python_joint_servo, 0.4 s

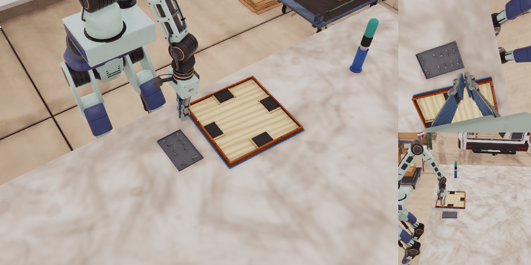R joints -7 32 8 123 -16 27 -60, 417 75 78, 0 -5 -100, -100 5 0, 6. Torso joints 354. Base. Camera 1208 -375 1099, -53 34 -78, 56 83 -1
arm.servo_j([-0.115, 0.551, 0.132, 2.152, -0.274, 0.468, -1.048])
arm.gripper.move(0.006)
torso.move(0.354)
base.move(0.000, 0.000, 0.000)

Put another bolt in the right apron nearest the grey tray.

arm.servo_j([0.468, 0.603, 0.550, 2.336, 0.185, 0.264, -1.695])
arm.gripper.move(0.005)
